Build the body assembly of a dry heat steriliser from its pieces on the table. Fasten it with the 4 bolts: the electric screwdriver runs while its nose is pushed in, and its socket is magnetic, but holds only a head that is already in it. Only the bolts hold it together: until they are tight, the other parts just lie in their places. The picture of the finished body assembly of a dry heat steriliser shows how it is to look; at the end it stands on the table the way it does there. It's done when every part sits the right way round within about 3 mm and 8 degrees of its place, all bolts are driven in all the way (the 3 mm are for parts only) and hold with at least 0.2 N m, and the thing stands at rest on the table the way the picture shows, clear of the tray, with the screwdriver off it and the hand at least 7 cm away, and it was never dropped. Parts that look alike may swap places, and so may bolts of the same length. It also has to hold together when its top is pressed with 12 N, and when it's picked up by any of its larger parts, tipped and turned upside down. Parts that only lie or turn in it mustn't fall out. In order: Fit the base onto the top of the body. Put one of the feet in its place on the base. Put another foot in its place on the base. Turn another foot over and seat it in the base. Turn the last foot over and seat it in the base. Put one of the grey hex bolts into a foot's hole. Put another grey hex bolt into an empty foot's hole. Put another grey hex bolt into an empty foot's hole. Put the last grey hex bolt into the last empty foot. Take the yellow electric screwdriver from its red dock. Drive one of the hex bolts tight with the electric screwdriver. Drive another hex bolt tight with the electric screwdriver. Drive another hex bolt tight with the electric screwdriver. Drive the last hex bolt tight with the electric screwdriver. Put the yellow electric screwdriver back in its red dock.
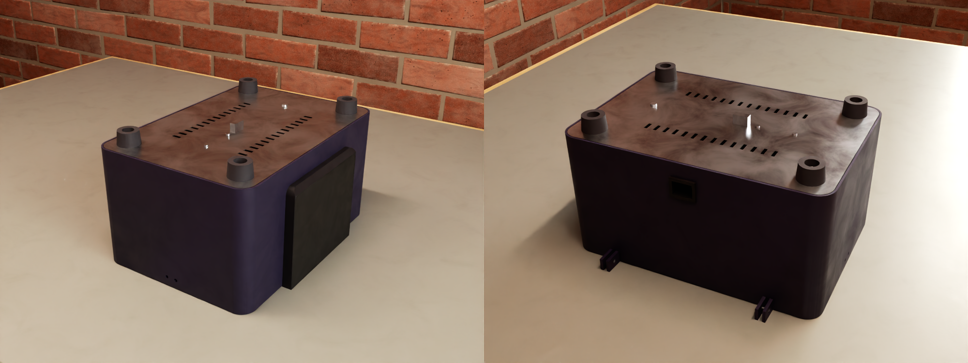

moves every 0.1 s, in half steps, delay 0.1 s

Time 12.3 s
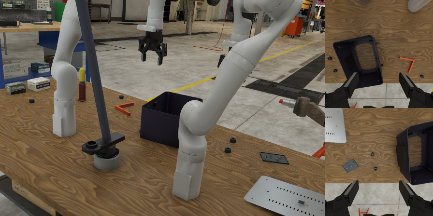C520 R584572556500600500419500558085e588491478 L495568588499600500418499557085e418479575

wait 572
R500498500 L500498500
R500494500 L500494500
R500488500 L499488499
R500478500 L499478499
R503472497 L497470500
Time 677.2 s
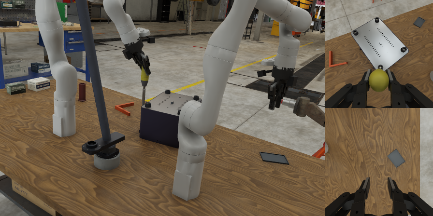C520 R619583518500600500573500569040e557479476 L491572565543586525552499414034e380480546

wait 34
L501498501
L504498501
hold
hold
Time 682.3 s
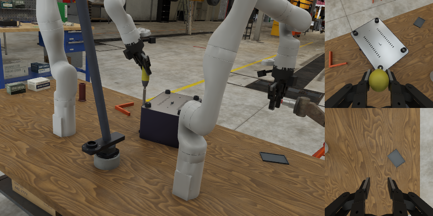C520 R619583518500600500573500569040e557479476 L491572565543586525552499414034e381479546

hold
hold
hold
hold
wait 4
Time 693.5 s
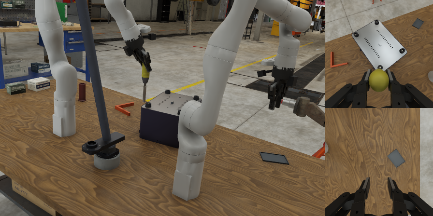C520 R619583518500600500573500569040e557479476 L492568565543587526553499415034e381479546

L521498503
L519498503
L513502501
L506504502
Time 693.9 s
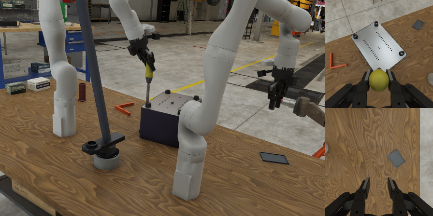C520 R619583518500600500573500569040e557479476 L496568565543587526552499415034e386478549

L501504501
L500502500
L500500500
hold
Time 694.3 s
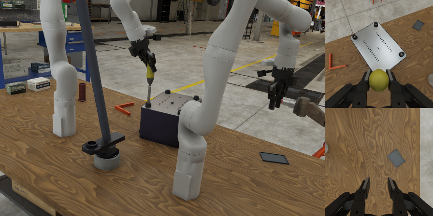C520 R619583518500600500573500569040e557479476 L496569566543586526553499415034e386478549

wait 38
L500502500
L500506500
L500506500
hold
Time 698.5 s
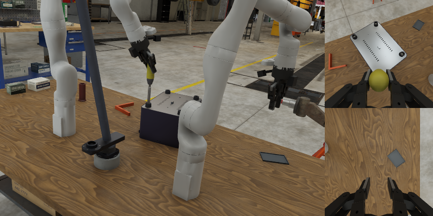C520 R619583518500600500573500569040e557479476 L497570566543586526553499415034e386478549

L497502500
hold
hold
hold
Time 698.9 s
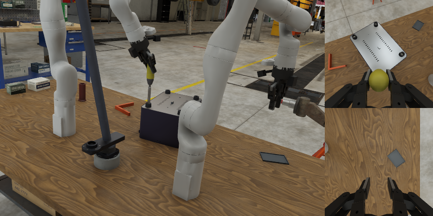C520 R619583518500600500573500569040e557479476 L496570566544586526552499415034e386478549

hold
hold
hold
hold
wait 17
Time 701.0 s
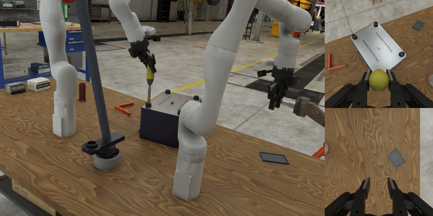C520 R619583518500600500573500569040e557479476 L496570566543586526553499415034e386478549

L503496500
hold
hold
hold
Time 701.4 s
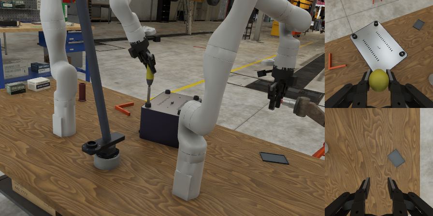C520 R619583518500600500573500569040e557479476 L496570566543587526553499415034e386478549

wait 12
L499500501
hold
hold
hold
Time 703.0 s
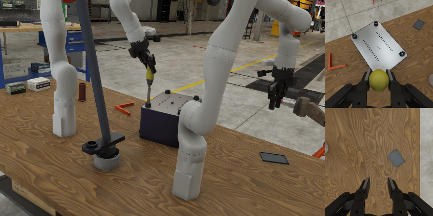C520 R619583518500600500573500569040e557479476 L496570566543587525553499415034e386478549

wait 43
L501500499
hold
hold
L500500500
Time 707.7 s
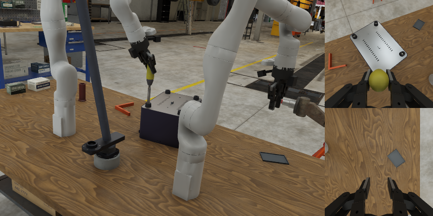C520 R619583518500600500573500569040e557479476 L496570566543587526553499415034e387478550

L500502500
hold
hold
L500504500
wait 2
L500506500
hold
L500506500
hold
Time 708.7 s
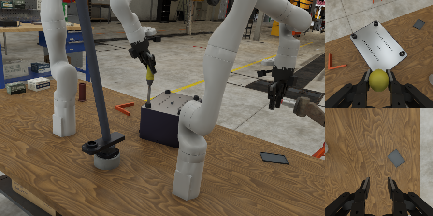C520 R619583518500600500573500569040e557479476 L496571566543587526553499415034e387478550

L500506500
hold
hold
L500506500
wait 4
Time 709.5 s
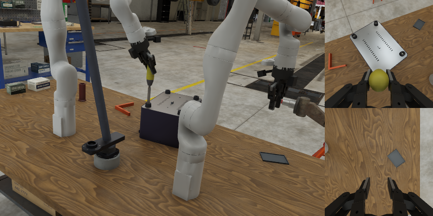C520 R619583518500600500573500569040e557479476 L496571566543587526553499415034e387478550

L500508500
hold
L500508500
hold
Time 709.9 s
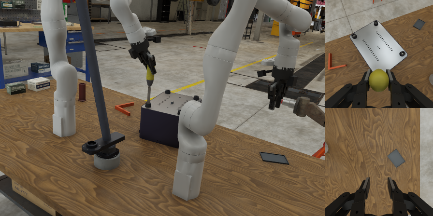C520 R619583518500600500573500569040e557479476 L496571566543587526553499415034e387478550

hold
L500508500
hold
hold
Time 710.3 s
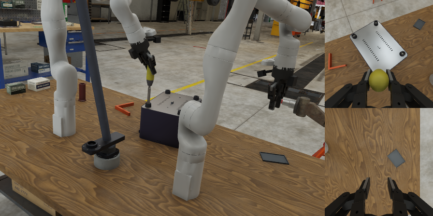C520 R619583518500600500573500569040e557479476 L496571566543587526553500415034e387478550

L499506501
hold
hold
hold
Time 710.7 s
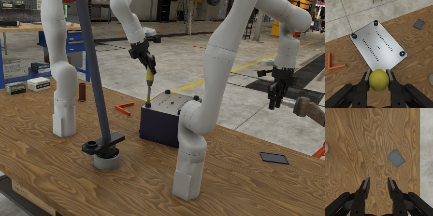C520 R619583518500600500573500569040e557479476 L496571566543587526553499415034e387478550

hold
hold
hold
hold
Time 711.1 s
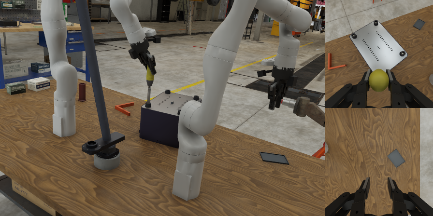C520 R619583518500600500573500569040e557479476 L496571566543587526553499415034e387478550

hold
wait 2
L500506500
hold
hold
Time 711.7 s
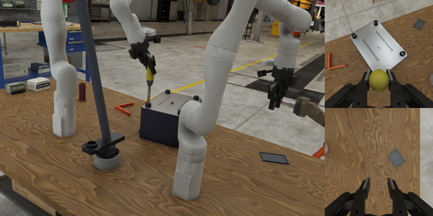C520 R619583518500600500573500569040e557479476 L496572566543587526553499415034e387478550

L500506500
L500508500
hold
hold
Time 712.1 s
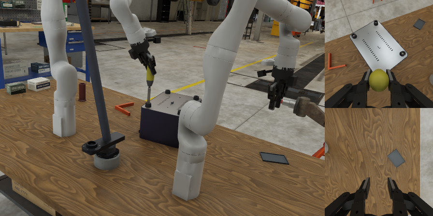C520 R619583518500600500573500569040e557479476 L496572566543587526553499415034e387478550

hold
L500508500
hold
L497508500
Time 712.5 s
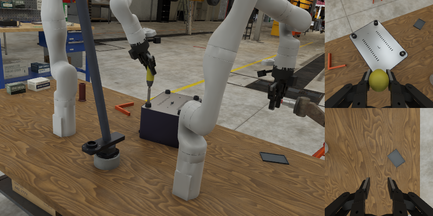C520 R619583518500600500573500569040e557479476 L496572566543587526552500415034e387478550

hold
L500508500
hold
hold
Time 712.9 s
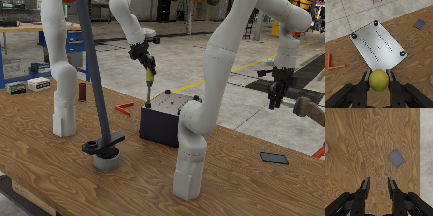C520 R619583518500600500573500569040e557479476 L496572565543586526552500415034e388478550

L500508500
hold
L500508500
L500508500
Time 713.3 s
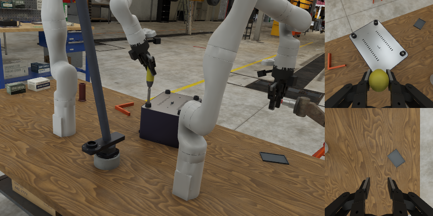C520 R619583518500600500573500569040e557479476 L497573565543587526553500415034e388478550

hold
L500510500
hold
hold
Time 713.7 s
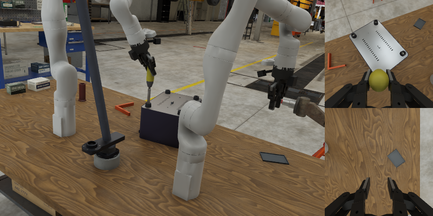C520 R619583518500600500573500569040e557479476 L497573565543587526553500415034e388478551

hold
L500510500
L499510499
L499510499
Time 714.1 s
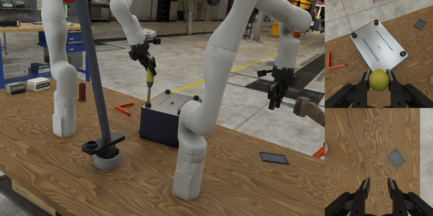C520 R619583518500600500573500569040e557479476 L497573566543587526554499416034e388478551

hold
hold
L497510500
L497512500
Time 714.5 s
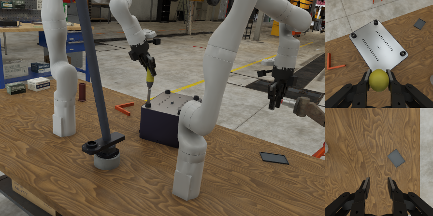C520 R619583518500600500573500569040e557479476 L497573566543586526553499415034e388478550

hold
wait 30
L499508501
L499506501
L499500501
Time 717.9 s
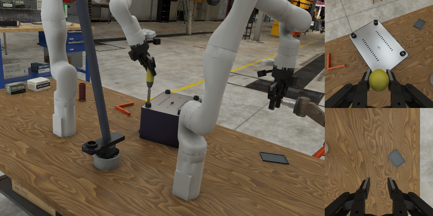C520 R619583518500600500573500569040e557479476 L497573566543586526552499415034e388478550

L497496500
L499494501
L500494500
L500490500
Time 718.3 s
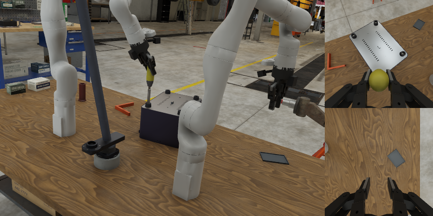C520 R619583518500600500573500569040e557479476 L496572566543586525553499415034e387478550

L499488499
L499488499
hold
L500496500
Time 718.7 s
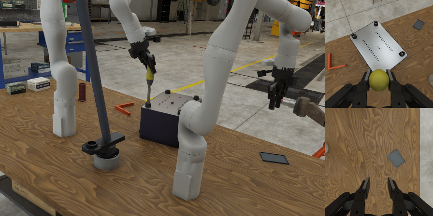C520 R619583518500600500573500569040e557479476 L496571566543586526552499415034e386478549

hold
L500498500
hold
hold
hold
